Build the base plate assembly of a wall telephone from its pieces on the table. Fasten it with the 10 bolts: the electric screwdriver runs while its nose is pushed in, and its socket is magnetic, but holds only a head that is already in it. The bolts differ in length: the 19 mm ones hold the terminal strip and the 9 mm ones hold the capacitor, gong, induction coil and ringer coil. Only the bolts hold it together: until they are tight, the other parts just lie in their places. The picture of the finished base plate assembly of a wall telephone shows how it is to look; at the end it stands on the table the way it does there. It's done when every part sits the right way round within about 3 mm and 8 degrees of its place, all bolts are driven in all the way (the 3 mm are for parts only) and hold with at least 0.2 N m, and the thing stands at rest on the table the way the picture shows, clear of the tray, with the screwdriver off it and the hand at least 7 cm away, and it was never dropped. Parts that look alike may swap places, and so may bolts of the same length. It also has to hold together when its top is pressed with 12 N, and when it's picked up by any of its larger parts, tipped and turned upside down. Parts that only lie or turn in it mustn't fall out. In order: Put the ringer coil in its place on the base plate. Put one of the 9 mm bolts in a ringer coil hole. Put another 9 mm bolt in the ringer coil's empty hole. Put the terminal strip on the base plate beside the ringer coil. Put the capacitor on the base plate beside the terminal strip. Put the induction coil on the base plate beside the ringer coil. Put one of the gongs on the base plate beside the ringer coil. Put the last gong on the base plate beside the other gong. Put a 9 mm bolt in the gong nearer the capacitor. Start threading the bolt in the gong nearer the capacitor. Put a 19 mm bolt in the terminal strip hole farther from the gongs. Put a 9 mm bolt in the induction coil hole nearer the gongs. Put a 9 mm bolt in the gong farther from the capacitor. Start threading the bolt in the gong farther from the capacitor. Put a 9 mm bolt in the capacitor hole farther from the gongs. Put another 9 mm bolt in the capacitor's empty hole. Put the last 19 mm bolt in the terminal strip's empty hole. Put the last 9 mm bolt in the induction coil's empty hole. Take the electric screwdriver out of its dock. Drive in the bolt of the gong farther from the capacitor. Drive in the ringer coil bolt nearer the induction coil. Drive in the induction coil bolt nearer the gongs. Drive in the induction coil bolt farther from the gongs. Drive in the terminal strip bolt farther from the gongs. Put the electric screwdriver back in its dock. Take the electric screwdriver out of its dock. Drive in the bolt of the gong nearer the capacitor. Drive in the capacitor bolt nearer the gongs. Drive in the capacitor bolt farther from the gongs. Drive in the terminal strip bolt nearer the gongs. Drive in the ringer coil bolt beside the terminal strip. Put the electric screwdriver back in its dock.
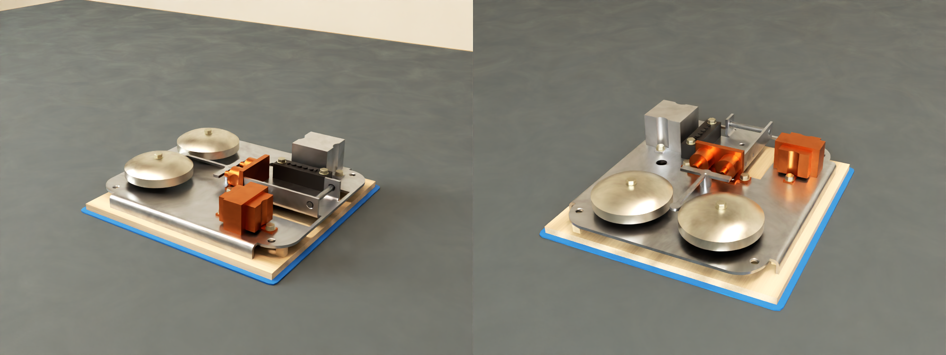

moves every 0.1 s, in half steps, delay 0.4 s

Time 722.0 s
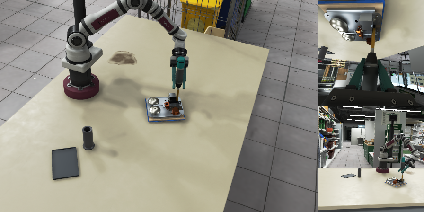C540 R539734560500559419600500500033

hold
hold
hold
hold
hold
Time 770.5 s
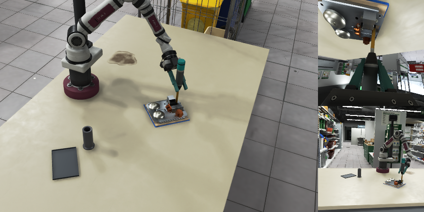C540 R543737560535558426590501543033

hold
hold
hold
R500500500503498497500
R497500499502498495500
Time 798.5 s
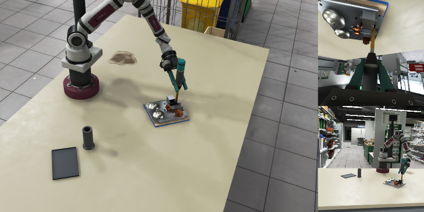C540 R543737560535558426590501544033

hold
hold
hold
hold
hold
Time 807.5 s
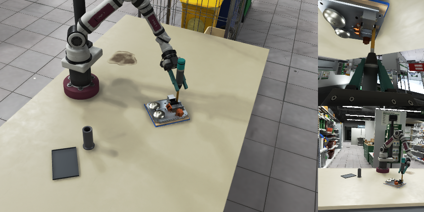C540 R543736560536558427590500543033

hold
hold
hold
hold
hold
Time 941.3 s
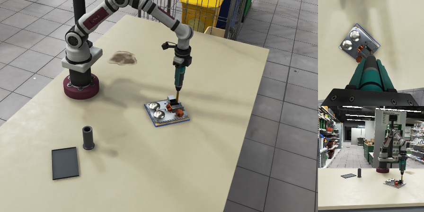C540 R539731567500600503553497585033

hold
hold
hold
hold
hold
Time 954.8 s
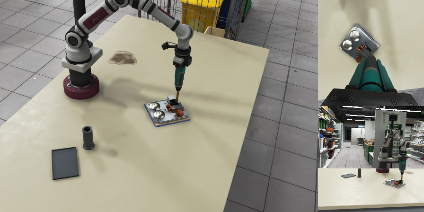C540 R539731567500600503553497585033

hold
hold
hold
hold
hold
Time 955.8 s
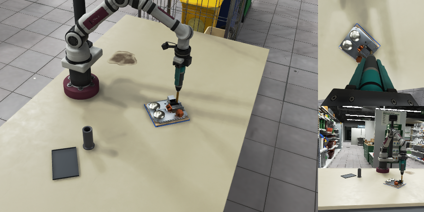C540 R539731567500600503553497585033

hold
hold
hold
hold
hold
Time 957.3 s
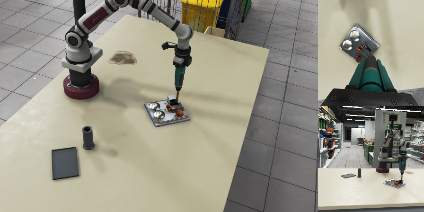C540 R539731567500600503553497585033

hold
hold
hold
hold
hold
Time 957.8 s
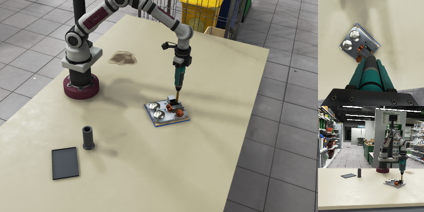C540 R539731567500600503553497585033

hold
hold
hold
hold
hold
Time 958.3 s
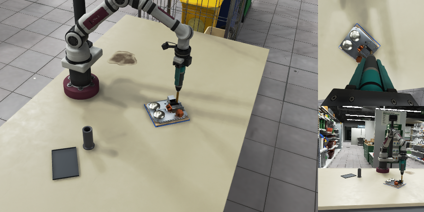C540 R539731567500600503553497585033

hold
hold
hold
hold
hold
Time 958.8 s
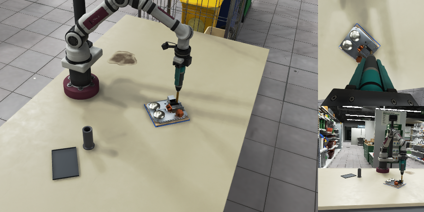C540 R539731567500600503553497585033

hold
hold
hold
hold
hold
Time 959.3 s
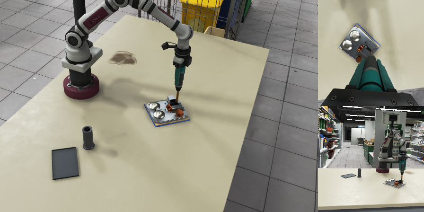C540 R539731567501600503553497585033

hold
hold
hold
hold
hold
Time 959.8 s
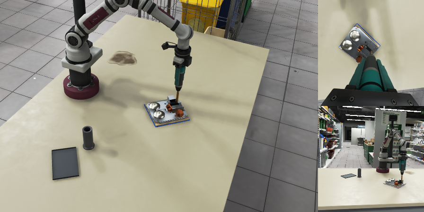C540 R539731567500600503553497584033

hold
hold
hold
hold
hold
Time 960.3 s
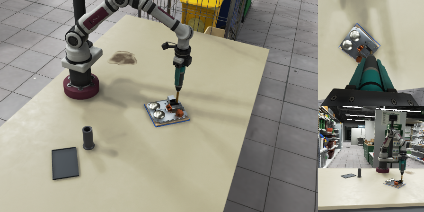C540 R539731567500600503553497585033

hold
hold
hold
hold
hold
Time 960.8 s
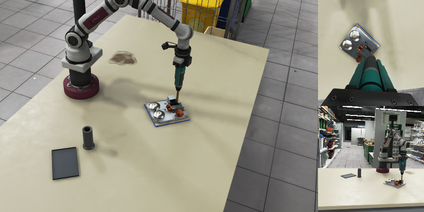C540 R539731567501600503553497585033

hold
hold
hold
hold
hold
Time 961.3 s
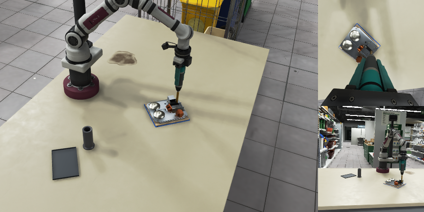C540 R539731567501600503553497585033

hold
hold
hold
hold
hold
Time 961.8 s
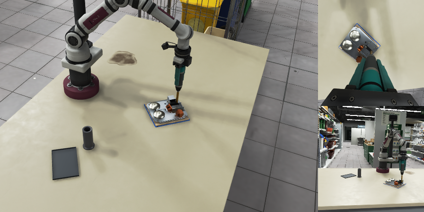C540 R539731567501600503553497585033

hold
hold
hold
hold
hold
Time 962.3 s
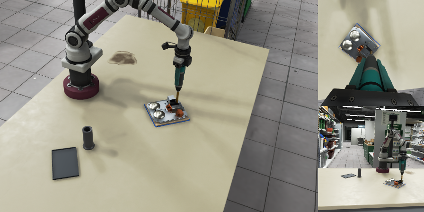C540 R539731567500600503553497585033

hold
hold
hold
hold
hold
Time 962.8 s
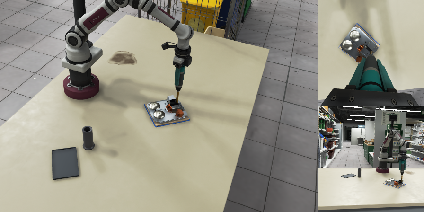C540 R539731567500600503553497585033

hold
hold
hold
hold
hold
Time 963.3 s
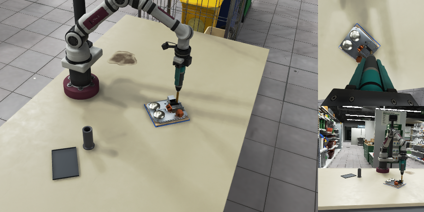C540 R539731567500600503553497585033

hold
hold
hold
hold
hold
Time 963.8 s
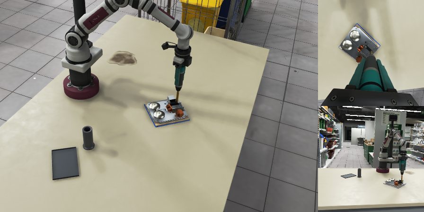C540 R539731567501600503553497585033

hold
hold
hold
hold
hold
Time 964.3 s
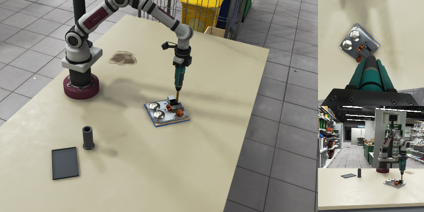C540 R539731567501600503553497585033

hold
hold
hold
hold
hold
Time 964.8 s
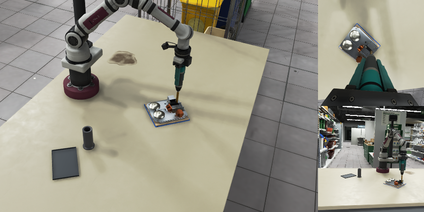C540 R539731567501600503553497585033

hold
hold
hold
hold
hold
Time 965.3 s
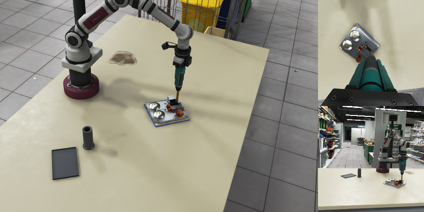C540 R539731567500600503553497585033

hold
hold
hold
hold
hold
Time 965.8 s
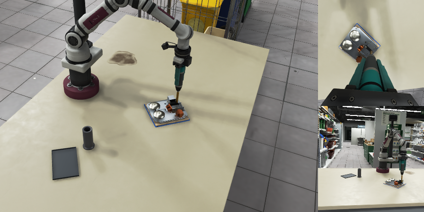C540 R539731567501600503553497585033

hold
hold
hold
hold
hold
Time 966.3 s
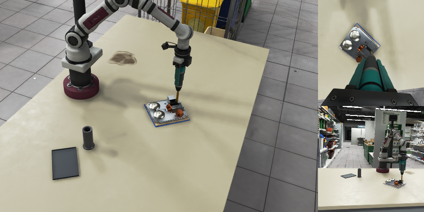C540 R539731567501600503553497585033

hold
hold
hold
hold
hold
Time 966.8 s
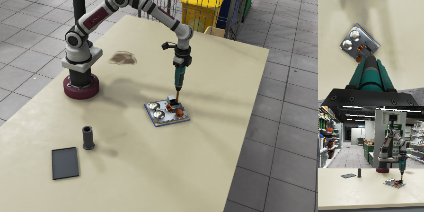C540 R539731567500600503553497585033

hold
hold
hold
hold
hold
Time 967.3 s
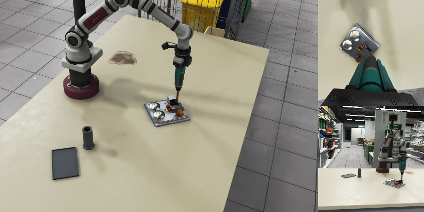C540 R539731567500600503553497585033

hold
hold
hold
hold
hold
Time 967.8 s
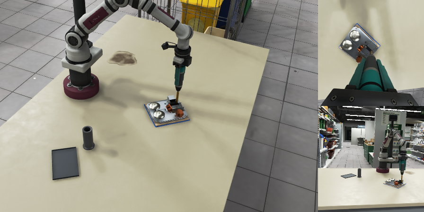C540 R539731567501600503553497584033

hold
hold
hold
hold
hold
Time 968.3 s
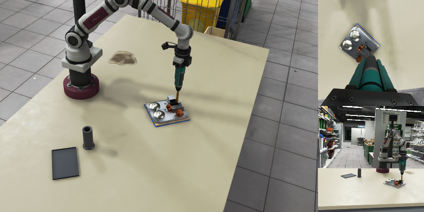C540 R539731567501600503553497585033

R500524504
hold
hold
hold
hold
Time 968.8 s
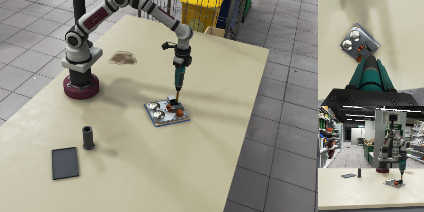C540 R539731567501600503553497585033

hold
hold
hold
hold
hold
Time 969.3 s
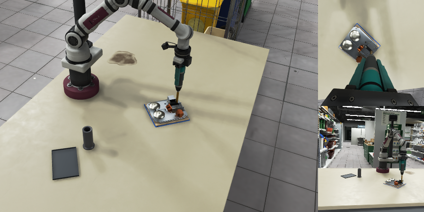C540 R539731567501600503553497585033

hold
hold
hold
hold
hold
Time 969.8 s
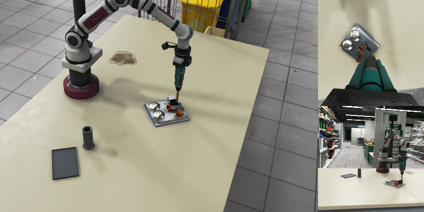C540 R539731567501600503553497585033

hold
hold
hold
hold
hold
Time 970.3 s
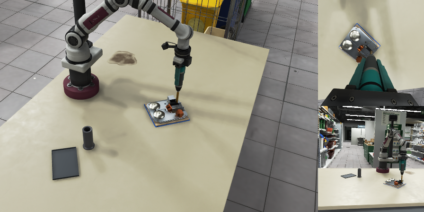C540 R539731567501600503553497584033

hold
hold
hold
hold
hold
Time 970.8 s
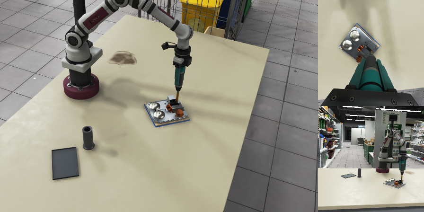C540 R539731567501600503553497585033

hold
hold
hold
hold
hold
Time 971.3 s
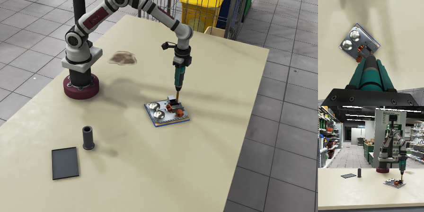C540 R539731567501600503553497584033

hold
hold
hold
hold
hold
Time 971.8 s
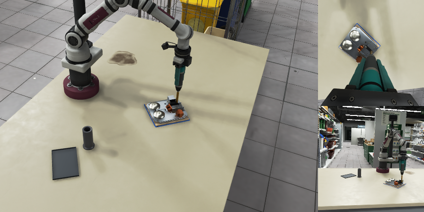C540 R539731567501600503553497585033

hold
hold
hold
hold
hold
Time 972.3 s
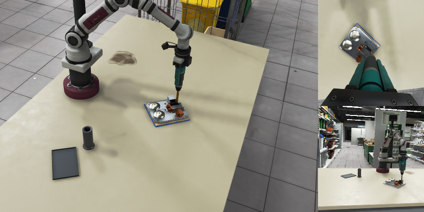C540 R539731567501600503553497585033

hold
hold
hold
hold
hold
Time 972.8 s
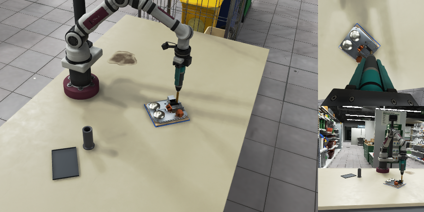C540 R539731567501600503553497585033

hold
hold
hold
hold
hold
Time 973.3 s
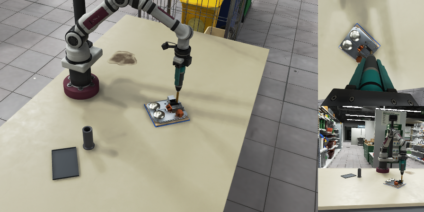C540 R539731567501600503553497585033

hold
hold
hold
hold
hold
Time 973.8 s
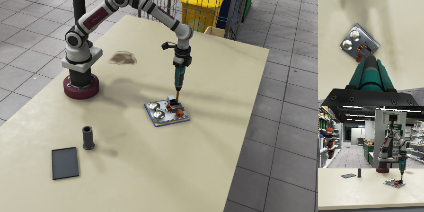C540 R539731567501600503553497585033

hold
hold
hold
hold
hold
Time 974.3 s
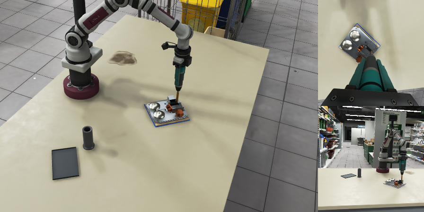C540 R539731567501600503553497585033

hold
hold
hold
hold
hold
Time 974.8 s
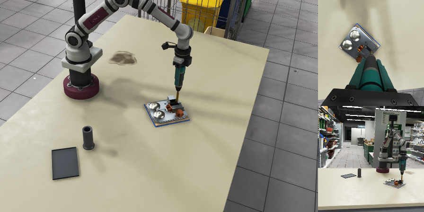C540 R539731567501600503553497585033

hold
hold
hold
hold
hold
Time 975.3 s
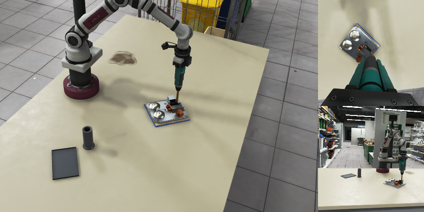C540 R539731567501600503553497585033

hold
hold
hold
hold
hold
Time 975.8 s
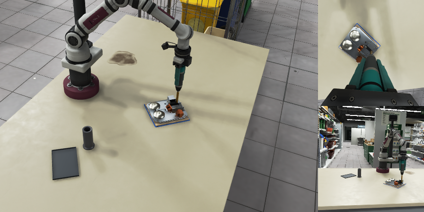C540 R539731567501600503553497585033

hold
hold
hold
hold
hold
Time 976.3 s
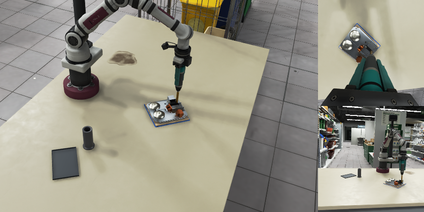C540 R539731567501600503553497585033

hold
hold
hold
hold
hold
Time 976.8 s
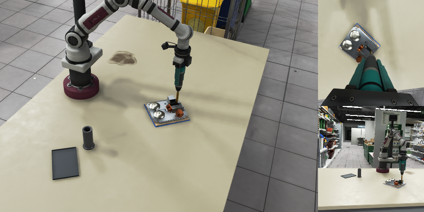C540 R539731567501600503553497585033

hold
hold
hold
hold
hold
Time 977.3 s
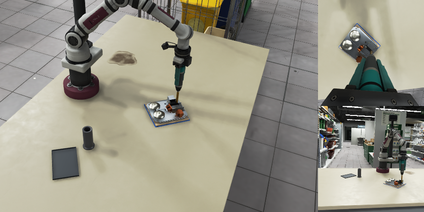C540 R539731567501600503553497585033

hold
hold
hold
hold
hold
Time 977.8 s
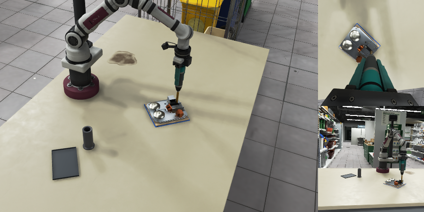C540 R539731567501600503553497585033

hold
hold
hold
hold
hold
